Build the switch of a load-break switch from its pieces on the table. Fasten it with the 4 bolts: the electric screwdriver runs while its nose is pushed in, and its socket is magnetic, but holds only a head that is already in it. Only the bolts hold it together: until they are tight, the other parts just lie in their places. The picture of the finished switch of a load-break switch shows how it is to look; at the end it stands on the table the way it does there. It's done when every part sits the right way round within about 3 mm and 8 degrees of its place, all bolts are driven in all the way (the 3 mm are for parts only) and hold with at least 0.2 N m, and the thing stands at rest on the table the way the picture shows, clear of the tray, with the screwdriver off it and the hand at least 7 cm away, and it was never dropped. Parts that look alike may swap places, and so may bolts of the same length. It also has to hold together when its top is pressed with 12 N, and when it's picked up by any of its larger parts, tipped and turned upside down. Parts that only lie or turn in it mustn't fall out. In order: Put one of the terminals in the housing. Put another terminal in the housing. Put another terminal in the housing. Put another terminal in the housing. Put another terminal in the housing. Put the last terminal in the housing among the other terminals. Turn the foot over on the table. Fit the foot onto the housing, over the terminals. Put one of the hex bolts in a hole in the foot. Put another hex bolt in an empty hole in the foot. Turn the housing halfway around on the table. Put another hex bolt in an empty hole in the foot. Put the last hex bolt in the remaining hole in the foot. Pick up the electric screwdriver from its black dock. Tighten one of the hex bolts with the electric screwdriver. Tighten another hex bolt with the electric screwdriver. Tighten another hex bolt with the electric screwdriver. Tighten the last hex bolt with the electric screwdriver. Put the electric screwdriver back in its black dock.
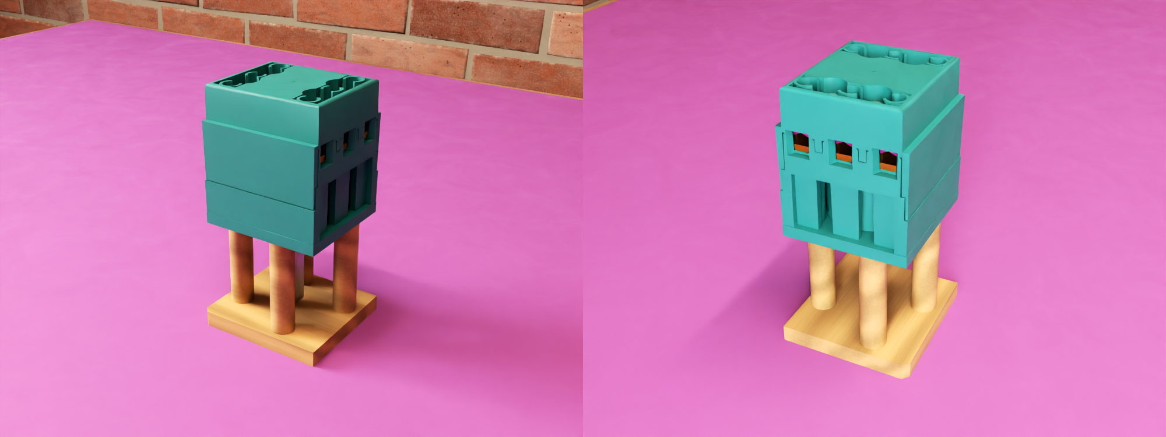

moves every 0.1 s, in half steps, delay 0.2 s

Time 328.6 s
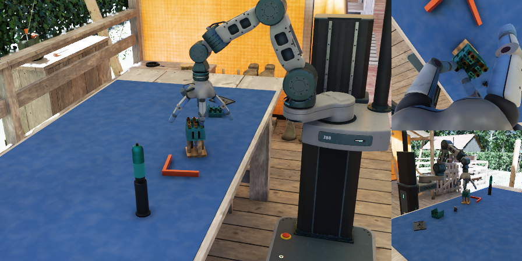C524 R501669662499600498491502600009t500487657i611500648m500515658r389500648e562566648

Ri509500493r492500494
R501500503i507500495r494500495
R500498507503498499500
R501498510504498498500i502500498r497500498
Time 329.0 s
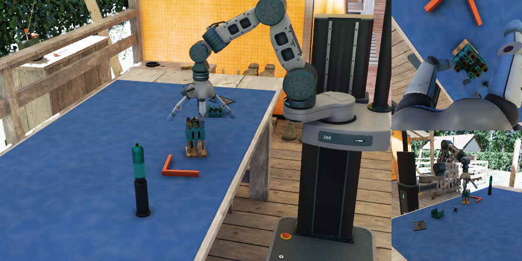C524 R501669662499600498491502600018t500482657i619500642m500519658r380500642e562566648

R499498509
R499498509501500498500
R499500512
R501500510
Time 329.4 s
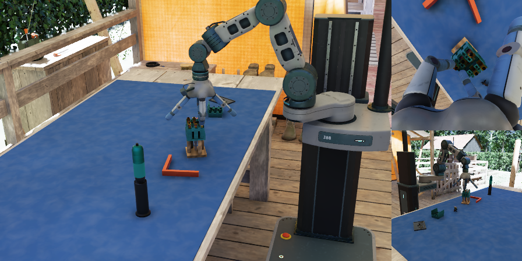C524 R501669664499600500490500599018t500482657i624500638m500519658r377500639e561566648

hold
hold
R501498498
R501494496
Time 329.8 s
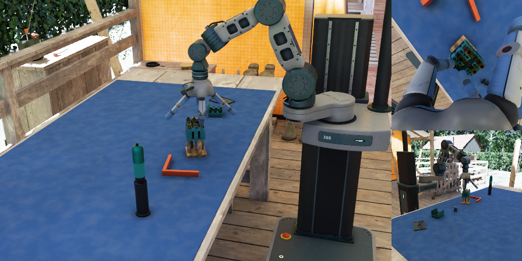C524 R501668666500600500490500599018t500481657i624500638m500519658r376500639e561566649

R502490494
R502484494
R502474497
R504468501
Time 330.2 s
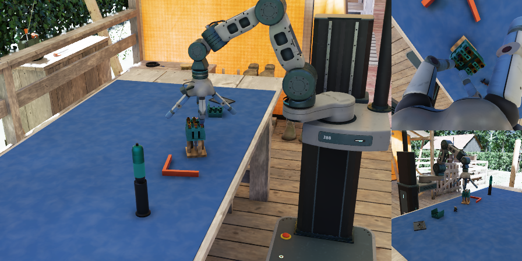C524 R501667665500600500490500600018t500482657i624500638m500519658r376500639e561566648

R509472504
R509478504
R507490504
R502496501
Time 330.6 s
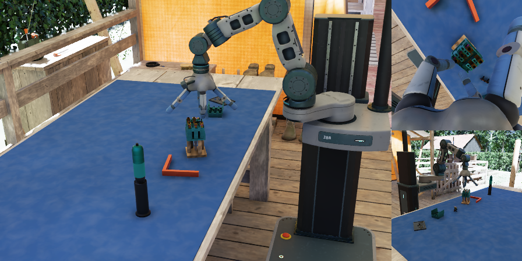C524 R502662665500600500490500600018t500482657i624500638m500519658r376500639e565564647

hold
hold
hold
hold
hold
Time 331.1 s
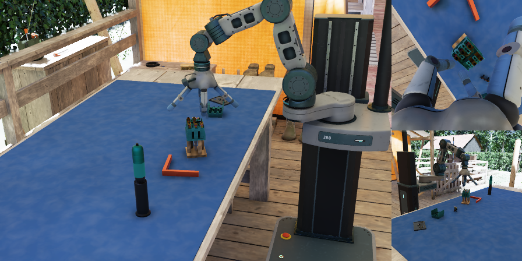C524 R503660665500600500490500600018t500482657i624500638m500519658r376500639e566564647

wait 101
Rt500498500m500502500
R501484503500496500500t500486500m500514500
R501462506500490500500t500484500m500515499
R500462522500464500500
R497478544500430500500m500506500
R494496559500408500500
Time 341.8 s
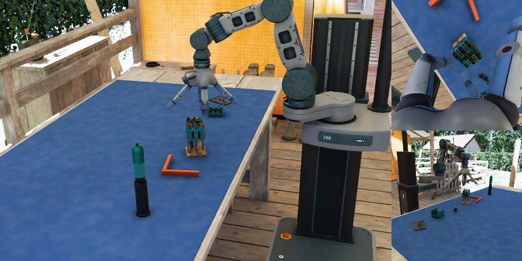C524 R503657666500600500487500599038t500471657i624500638m500528658r376500638e567563647

R493502560500400500500
R495504557501398498500
R495502557501398498500
R494500559500398500500
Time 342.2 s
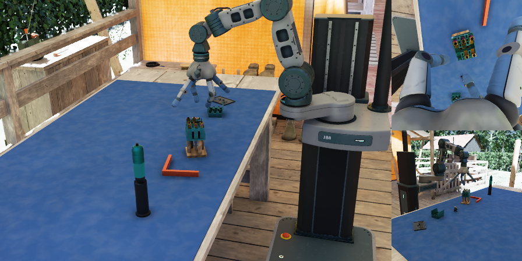C524 R502654676500600500434500575050t500465657i624500638m500534658r376500638e566563653

R491500559500398500500
R491502559500400500500
R492502558500400500500
R494500559500398500500
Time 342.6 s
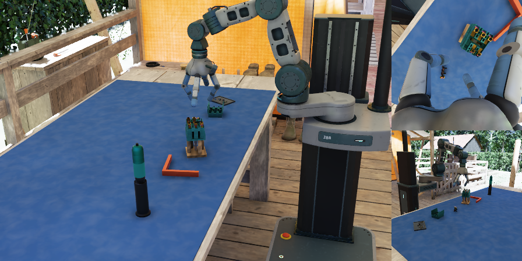C524 R501655688500600500401500511050t500465657i624500638m500534658r376500638e563564662

R496502560500398500500
R494502559502398501500
R494500559501398503500
R494498559500398500500
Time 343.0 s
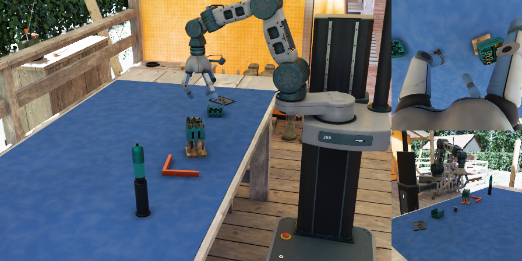C524 R500655700501600500419500442050t500465657i624500638m500534658r376500638e560565671

R493500560500400500500
R493514560500400500500
R495530557502402501500
R500558543502424501500
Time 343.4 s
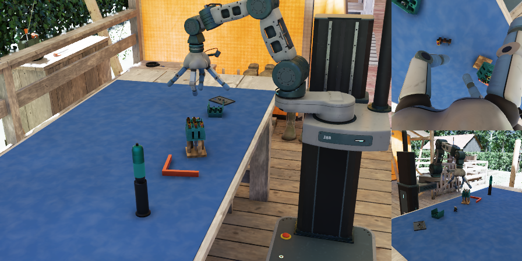C524 R498655713501600500478500402050t500465657i624500638m500534658r376500638e558567681

R500586524500456500500
R501596510500480500500
R498590503
R500570500
